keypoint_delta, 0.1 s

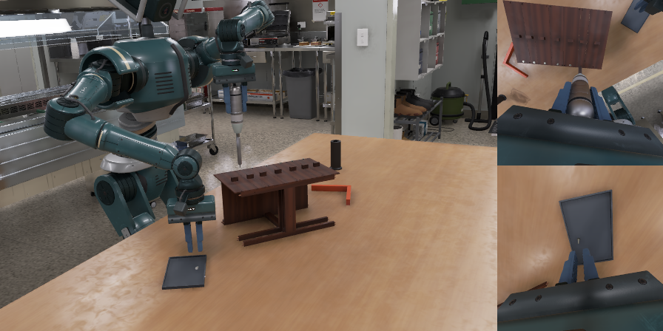R -158 537 1106, 0 100 1, -100 0 -8, 12. L -48 257 1389, 1 100 0, -97 1 -24, 34. Base. Camera 595, -2 29 96, 100 5 0

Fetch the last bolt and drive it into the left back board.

R500515500501500499501500500 L500499500533499509467500493 B500500500
